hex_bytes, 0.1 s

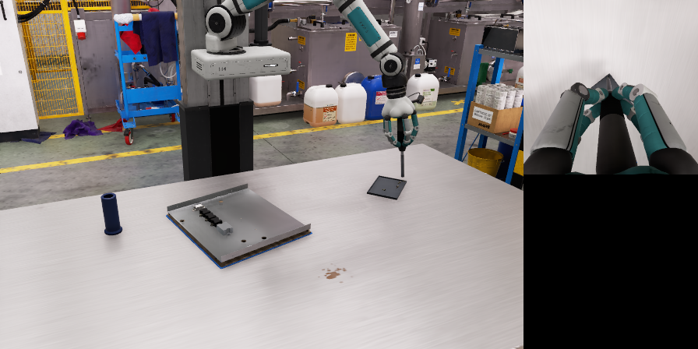R 460 508 1419, 20 97 -13, -46 -2 -89, 21, tips 0 -20 146, 18 -8 146, 12 13 146, -8 16 145, -19 -3 145. Base. Camera 650, 0 40 91, 100 0 0

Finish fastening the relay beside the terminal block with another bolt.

77B80D7EC8238E7816D89800800800800800800800800800800800800800800800800800800
